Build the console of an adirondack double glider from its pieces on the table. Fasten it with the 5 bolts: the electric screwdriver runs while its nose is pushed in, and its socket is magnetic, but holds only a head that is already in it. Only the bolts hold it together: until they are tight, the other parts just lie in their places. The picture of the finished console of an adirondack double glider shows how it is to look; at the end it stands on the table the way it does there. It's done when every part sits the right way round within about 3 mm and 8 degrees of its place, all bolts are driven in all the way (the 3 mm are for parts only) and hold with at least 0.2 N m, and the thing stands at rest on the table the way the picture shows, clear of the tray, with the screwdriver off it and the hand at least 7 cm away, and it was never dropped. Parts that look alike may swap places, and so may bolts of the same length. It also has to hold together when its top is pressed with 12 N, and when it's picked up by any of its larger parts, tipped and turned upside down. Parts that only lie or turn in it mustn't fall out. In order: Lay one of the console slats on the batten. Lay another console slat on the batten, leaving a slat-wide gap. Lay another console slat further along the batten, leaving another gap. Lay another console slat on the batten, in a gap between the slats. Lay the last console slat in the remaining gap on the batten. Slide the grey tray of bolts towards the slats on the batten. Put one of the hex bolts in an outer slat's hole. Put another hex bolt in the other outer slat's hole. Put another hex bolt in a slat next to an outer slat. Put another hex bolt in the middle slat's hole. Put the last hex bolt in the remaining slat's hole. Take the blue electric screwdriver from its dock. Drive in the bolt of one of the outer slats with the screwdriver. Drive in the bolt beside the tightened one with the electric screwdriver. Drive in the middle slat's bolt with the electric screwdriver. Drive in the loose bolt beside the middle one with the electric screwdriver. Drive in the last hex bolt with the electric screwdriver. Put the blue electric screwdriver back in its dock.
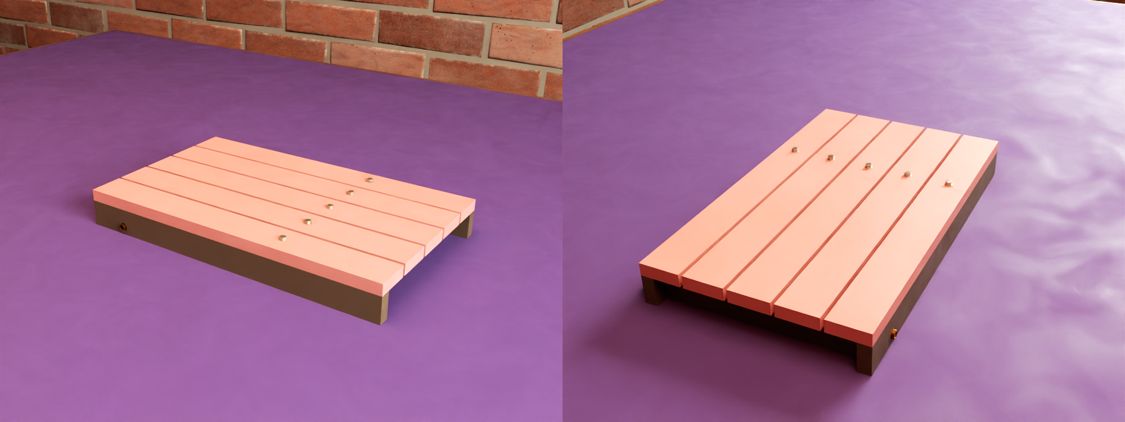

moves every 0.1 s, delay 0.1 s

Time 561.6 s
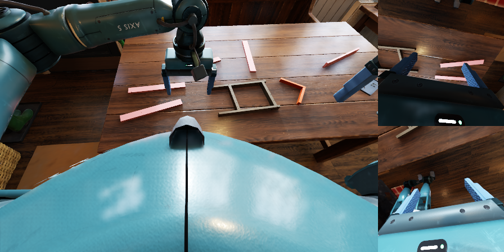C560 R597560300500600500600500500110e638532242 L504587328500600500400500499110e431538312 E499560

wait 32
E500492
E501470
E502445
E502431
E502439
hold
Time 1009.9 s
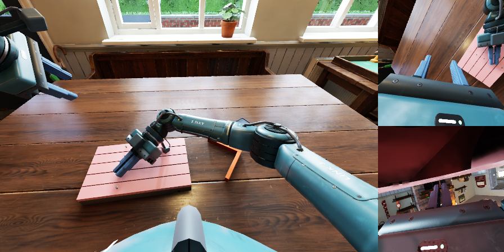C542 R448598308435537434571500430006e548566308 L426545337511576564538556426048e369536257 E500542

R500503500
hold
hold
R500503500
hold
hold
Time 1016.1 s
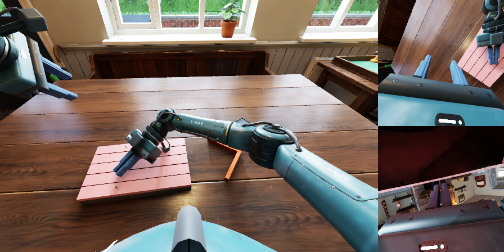C542 R448598309435537434571500430006e548566308 L426545337511576564538556426048e369536257 E500542

hold
R502501500
R502502499
R500502499
hold
hold
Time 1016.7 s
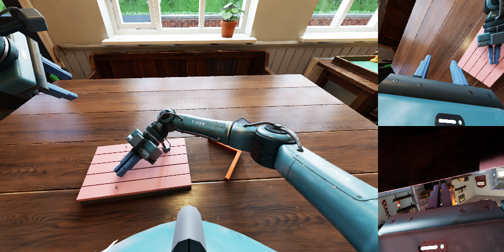C542 R448599308435537434571500430006e548566307 L426545337511576564538556426048e369536257 E500542

hold
R500501500
hold
R500502500
R500502500
R500502500
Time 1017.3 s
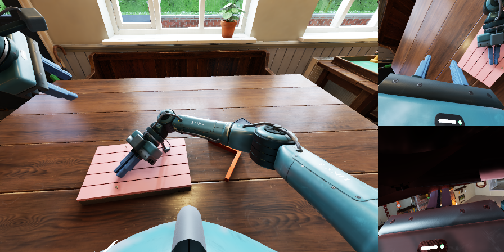C542 R448600308435538434571500430006e548567307 L426545337511576564538556426048e369536257 E500542

R500502500
R500502500
R500502500
R500502500
R500502500
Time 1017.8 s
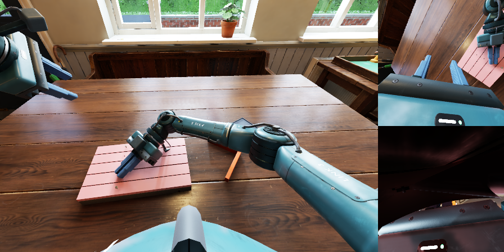C542 R448601308435537434571500430006e548567307 L426545337511576564538556426048e369536257 E500542

R500502500
R500503500
hold
hold
R500502500500500500500
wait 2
R500500500500500500500
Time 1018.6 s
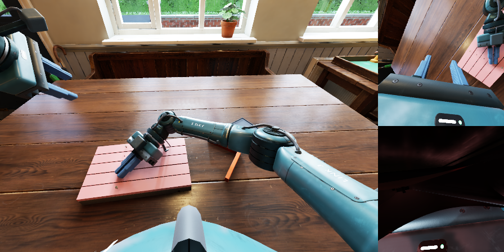C542 R448600308435537434571500430006e548568307 L426545337511576564538556426048e369536257 E500542

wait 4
R500500500500500500514
R500500500500500500507
hold
hold
hold
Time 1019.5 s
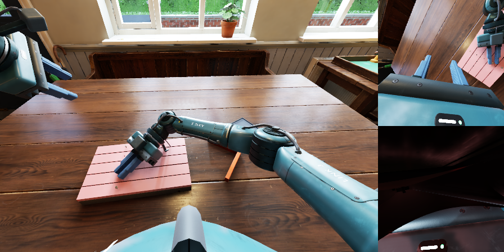C542 R448600308435537434571500430013e548568307 L426545337511576564538556426048e370536257 E500542

hold
hold
hold
hold
hold
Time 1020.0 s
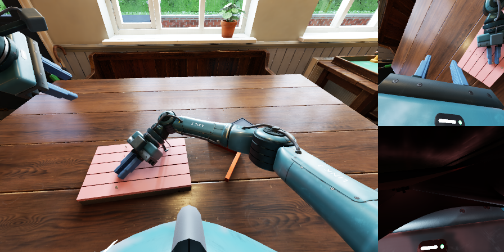C542 R448600308435537434571500430013e548568307 L426545337511576564538556426048e370536257 E500542

hold
hold
hold
hold
hold
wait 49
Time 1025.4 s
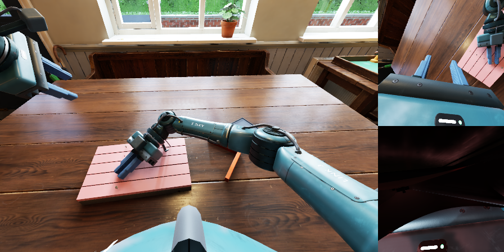C542 R448600308435537434571500430013e548568307 L426545337511576564538556426048e370536257 E500542

hold
hold
hold
hold
hold
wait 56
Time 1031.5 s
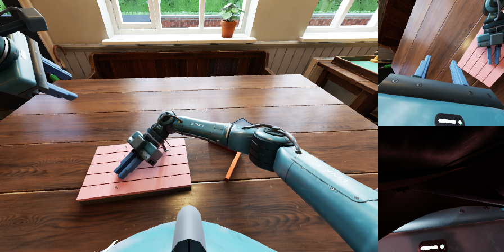C542 R448600308435537434571500430013e548568307 L426545337511576564538556426048e370536257 E500542

hold
hold
hold
hold
hold
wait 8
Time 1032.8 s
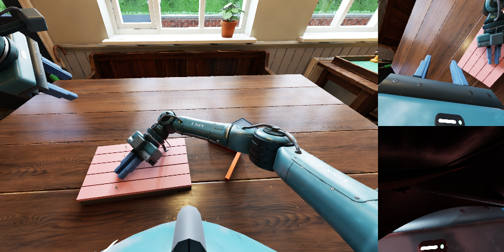C542 R448600308435537434571500430013e548568307 L426545337511576564538556426048e370536257 E500542

hold
hold
hold
R500495501
R501488502500500500507
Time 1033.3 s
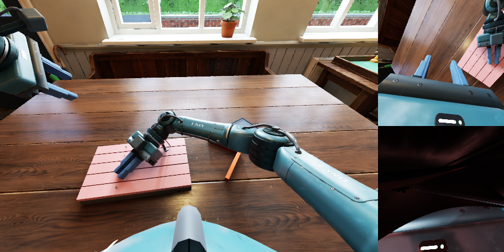C542 R448600308435537434571500430013e548567307 L426545337511576564538556426048e370536257 E500542

R505480504500501498500
R511474507500502495500
R523479515499504489500
R536492522498507482500
R545501526497509478500
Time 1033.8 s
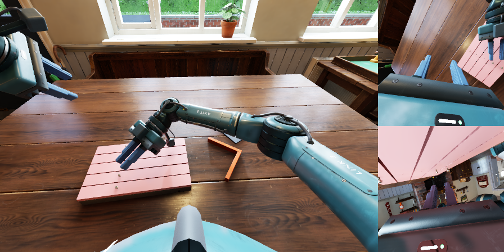C542 R456590313437544436567491427020e557557311 L426545337511576564538556426048e369536257 E500542

R549503525497509476500
R550504525498509476500
R549505524498510476500e519473501
R549505525499511476500
R549504526500512477500
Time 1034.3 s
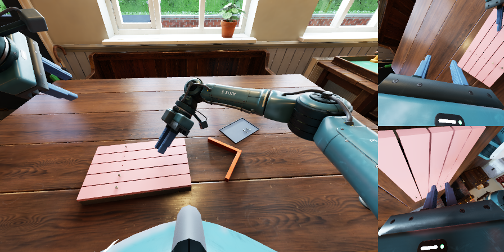C542 R482592327451567445541462417020e569543312 L426545337511576564538556426048e369535257 E500542

R548504525501513478500
R548503526502514478500
R548503526502514479500
R549503526503515479500e509481496
R549502526504516480500
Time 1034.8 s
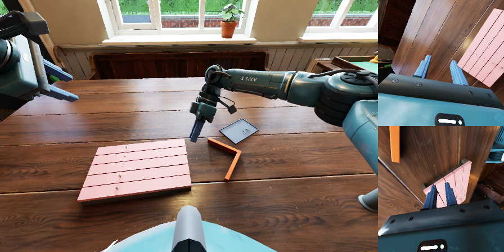C542 R508595342469585457501455411020e576534311 L426546337511576564538556426048e369537257 E500542

R547500526505516481500
R547499526506517481500
R546500525507517482500
R548499527508518482500
R548499528508518483500e501489498
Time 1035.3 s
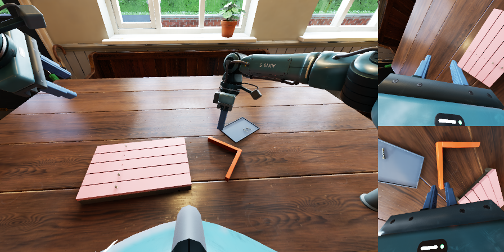C542 R534594356490596474459472413020e580525308 L426544337511576564538556426048e370536258 E500542

R546501526508517484500
R543504523509516485500
R534512517507512488500
R521520509504507493500
R510523502501503497500
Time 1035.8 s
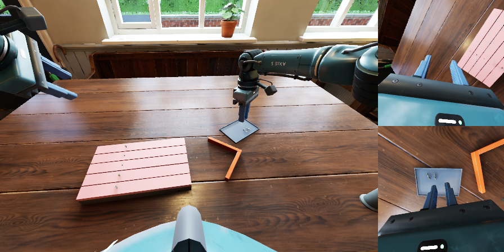C542 R556598368510599487432498427020e580526308 L426545337511576564538556426048e370536257 E500542

R505519499
R502512499
hold
R499501500
hold
